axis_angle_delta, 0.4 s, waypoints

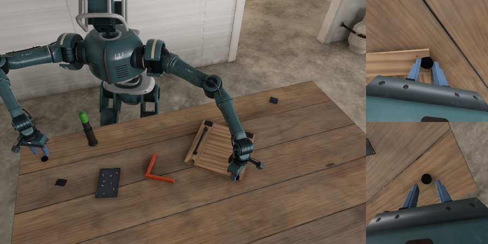R 470 -271 810, -1 -1 -100, 1 -100 1, 42. L 458 640 787, 0 0 -100, 85 -53 0, 30. Base. Camera 1144 486 1847, -68 -9 -73, -13 99 0

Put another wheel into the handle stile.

right position: 0.0 -0.1 0.1; rotation: 0.08 -0.37 -0.92 0.9
left position: 0.0 -0.1 0.0; rotation: 0.50 0.86 -0.09 0.1; gripper: 4.4
base: 0.0 0.0 0.0
